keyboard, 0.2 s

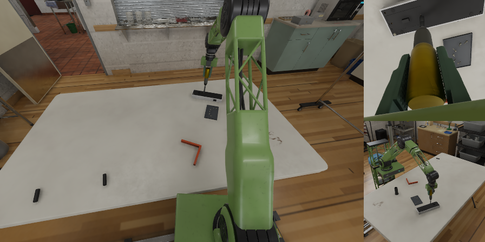R 188 549 951, -5 99 -13, 96 1 -27, 35. Base. Head 2 48. Camera 747, 0 74 67, 100 0 0

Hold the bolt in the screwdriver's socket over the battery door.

> f1 w1 x10
